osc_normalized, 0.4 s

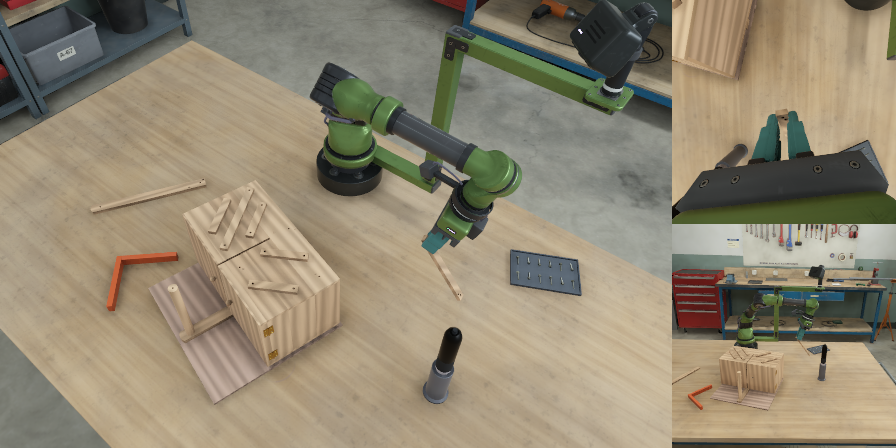R 210 359 962, 6 -33 -94, -98 -18 0, 15. Camera 813 622 1745, -50 -41 -76, -63 77 0

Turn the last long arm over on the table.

[0.081, -0.375, -0.041, -0.643, -0.123, 0.050, 0.72]
